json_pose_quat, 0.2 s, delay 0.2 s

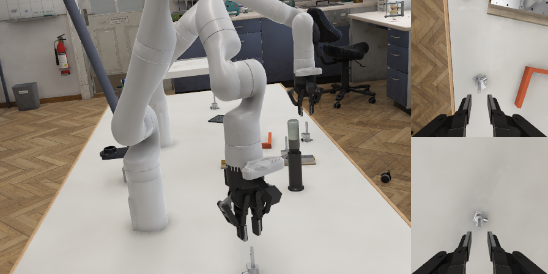R 299 -621 122, 0 0 -100, -87 -50 0, 28. L 614 196 122, 0 0 -100, -100 0 0, 28. Camera 217 -1520 623, 1 95 -31, 99 -4 -10
{"right": {"position": [0.299, -0.621, 0.122], "rotation": [0.001, 0.865, -0.501, -0.001], "gripper": 0.028}, "left": {"position": [0.614, 0.196, 0.122], "rotation": [0.001, 0.708, -0.706, 0.000], "gripper": 0.028}}

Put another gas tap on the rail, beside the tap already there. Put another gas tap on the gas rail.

{"right": {"position": [0.300, -0.622, 0.081], "rotation": [0.001, 0.865, -0.502, -0.001]}, "left": {"position": [0.616, 0.194, 0.082], "rotation": [-0.003, 0.712, -0.702, 0.001]}}
